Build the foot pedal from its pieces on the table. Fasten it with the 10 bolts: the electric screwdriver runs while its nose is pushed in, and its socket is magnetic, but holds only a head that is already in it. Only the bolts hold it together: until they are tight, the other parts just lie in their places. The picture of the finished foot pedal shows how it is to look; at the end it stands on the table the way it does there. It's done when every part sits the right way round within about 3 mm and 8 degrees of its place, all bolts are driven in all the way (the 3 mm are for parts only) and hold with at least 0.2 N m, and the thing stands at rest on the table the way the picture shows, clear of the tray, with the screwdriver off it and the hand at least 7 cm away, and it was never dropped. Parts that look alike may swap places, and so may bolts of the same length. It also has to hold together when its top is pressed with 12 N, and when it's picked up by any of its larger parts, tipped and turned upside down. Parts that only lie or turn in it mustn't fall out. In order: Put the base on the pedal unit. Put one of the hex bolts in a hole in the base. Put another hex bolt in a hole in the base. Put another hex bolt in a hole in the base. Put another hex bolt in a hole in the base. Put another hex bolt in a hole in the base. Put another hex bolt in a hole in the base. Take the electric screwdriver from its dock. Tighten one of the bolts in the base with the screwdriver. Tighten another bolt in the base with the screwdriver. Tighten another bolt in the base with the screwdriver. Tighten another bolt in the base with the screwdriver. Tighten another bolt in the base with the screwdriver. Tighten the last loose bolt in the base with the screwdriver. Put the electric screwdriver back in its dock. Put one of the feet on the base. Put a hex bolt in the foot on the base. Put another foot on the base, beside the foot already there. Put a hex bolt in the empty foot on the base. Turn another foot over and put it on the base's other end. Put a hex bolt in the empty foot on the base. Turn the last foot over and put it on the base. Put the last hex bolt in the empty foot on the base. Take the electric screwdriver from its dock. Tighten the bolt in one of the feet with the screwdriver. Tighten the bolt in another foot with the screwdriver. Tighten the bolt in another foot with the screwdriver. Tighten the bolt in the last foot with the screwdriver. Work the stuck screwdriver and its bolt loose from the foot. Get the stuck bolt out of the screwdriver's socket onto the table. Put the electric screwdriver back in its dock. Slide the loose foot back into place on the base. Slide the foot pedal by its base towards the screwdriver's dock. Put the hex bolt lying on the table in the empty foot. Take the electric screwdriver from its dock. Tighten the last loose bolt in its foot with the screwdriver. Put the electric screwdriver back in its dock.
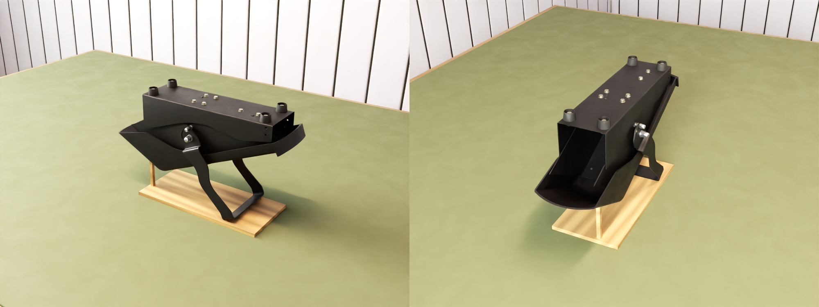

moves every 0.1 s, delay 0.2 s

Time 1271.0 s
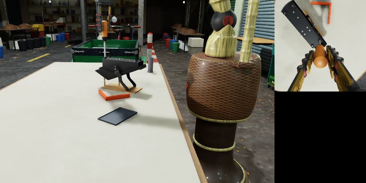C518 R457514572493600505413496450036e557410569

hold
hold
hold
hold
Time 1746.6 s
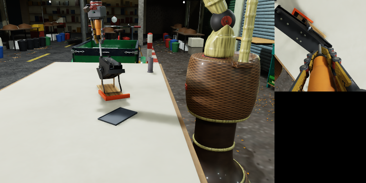C518 R449532572506600503411504546025e542422571

hold
hold
hold
hold
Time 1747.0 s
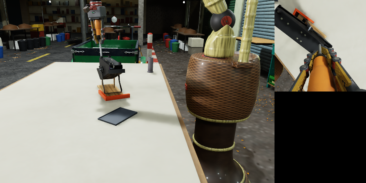C518 R449532572508600501411507546025e541423571

hold
hold
hold
hold
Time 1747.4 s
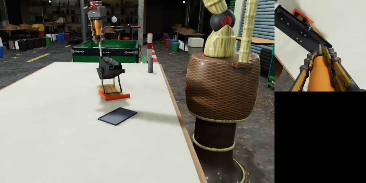C518 R449532572507600503411505546025e542422571

hold
hold
hold
hold
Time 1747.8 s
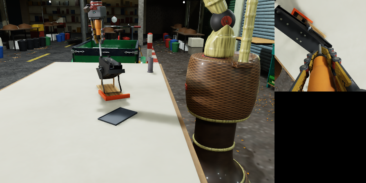C518 R449532572506600503411504546025e542422571

hold
hold
hold
hold
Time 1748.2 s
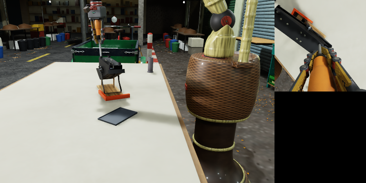C518 R449532572506600503411504546025e542422571

hold
hold
hold
hold
